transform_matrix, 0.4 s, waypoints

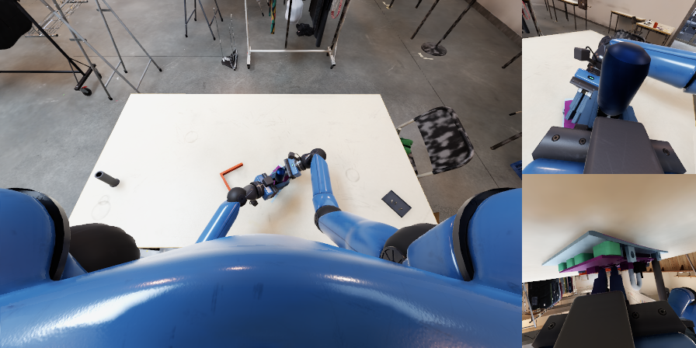R 481 -72 33, -17 83 -53, -98 -21 -1, 9. L 408 -95 142, 48 -81 -34, -86 -51 0, 35. Base. Head 0 63. Camera 91 0 822, 45 0 -89, 0 -100 0
right matrix: 0.118 -0.978 -0.170 0.481 -0.517 -0.206 0.831 -0.072 -0.848 -0.010 -0.530 0.033; gripper: 0.009
left matrix: 0.177 -0.861 0.477 0.408 -0.292 -0.509 -0.810 -0.095 0.940 0.004 -0.342 0.142; gripper: 0.035
base: 0.000 0.000 0.000
head: 0.000 1.104

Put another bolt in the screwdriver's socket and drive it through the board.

right matrix: 0.113 -0.978 -0.172 0.480 -0.525 -0.206 0.826 -0.071 -0.843 -0.003 -0.537 0.028; gripper: 0.010
left matrix: 0.180 -0.861 0.475 0.408 -0.294 -0.508 -0.810 -0.095 0.939 0.006 -0.345 0.147; gripper: 0.001
head: 0.002 1.104
